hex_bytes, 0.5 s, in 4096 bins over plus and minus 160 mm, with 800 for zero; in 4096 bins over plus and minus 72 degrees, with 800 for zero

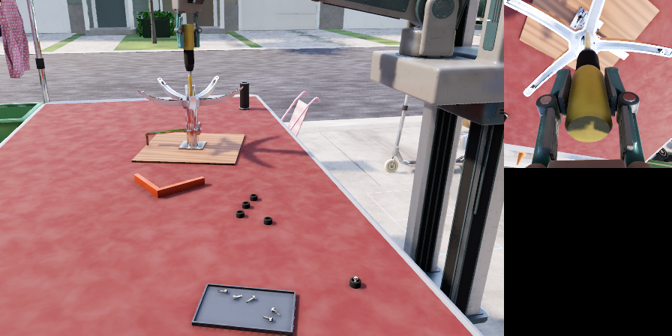R -181 131 1328, 0 100 -1, -87 -1 -50, 34. Base. Camera 456, 0 36 93, 100 0 0

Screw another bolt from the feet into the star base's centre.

7FC7FD859800800800CA3800800800
